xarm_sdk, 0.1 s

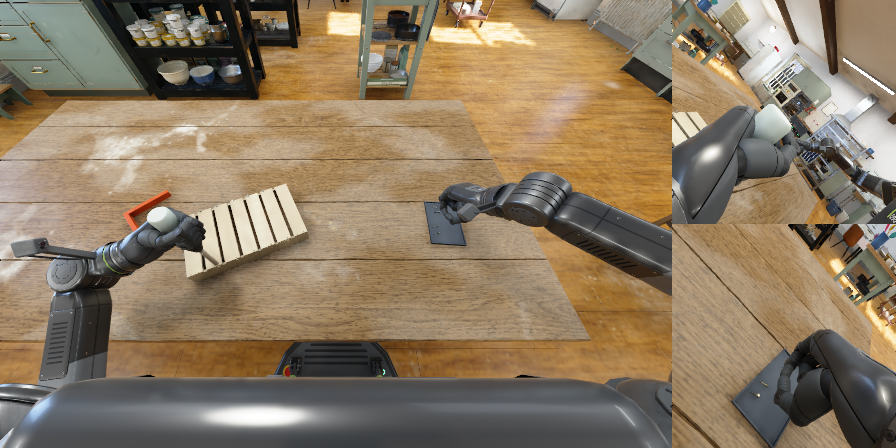R 433 -290 835, 0 0 -100, 96 26 0, 0, tips 18 42 106, 19 51 107, 7 45 63, -10 43 56, -22 42 51. L 291 235 983, -26 -96 8, -96 24 -16, 0, tips 35 -63 103, 20 -37 69, 5 -35 69, -9 -31 65, -21 -29 63. Base. Head 0 53. Camera 101 0 1324, 53 0 -85, 0 -100 0
right.set_servo_cartesian([433.2, -290.0, 834.6, 179.8, -0.2, 105.2])
right.set_gripper_position(0)
right.move_thumb(18.0, 42.0, 106.4)
right.move_index(19.2, 51.5, 107.3)
right.move_middle(6.8, 44.9, 62.6)
right.move_ring(-9.8, 42.6, 56.1)
right.move_little(-21.8, 41.9, 50.9)
left.set_servo_cartesian([290.5, 235.4, 983.5, -64.2, -79.9, 139.5])
left.set_gripper_position(0)
left.move_thumb(35.0, -63.5, 102.7)
left.move_index(19.7, -36.5, 69.1)
left.move_middle(5.5, -34.8, 69.2)
left.move_ring(-9.1, -30.9, 64.9)
left.move_little(-21.3, -29.5, 63.4)
base.move(0.0, 0.0, 0.0)
head.move(0.1, 53.3)

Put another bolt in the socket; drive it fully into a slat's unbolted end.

right.set_servo_cartesian([433.2, -289.9, 834.7, 179.8, -0.2, 105.2])
right.set_gripper_position(3)
right.move_thumb(18.6, 47.9, 102.9)
right.move_index(20.0, 46.8, 104.9)
right.move_middle(6.8, 44.8, 63.3)
right.move_ring(-9.9, 42.7, 56.7)
right.move_little(-21.2, 41.8, 50.9)
left.set_servo_cartesian([290.4, 236.2, 983.9, -65.3, -80.0, 140.6])
left.move_thumb(34.0, -65.3, 101.7)
left.move_index(20.0, -45.5, 55.1)
left.move_middle(5.5, -45.9, 58.4)
left.move_ring(-10.0, -43.8, 53.8)
left.move_little(-21.6, -41.4, 47.4)
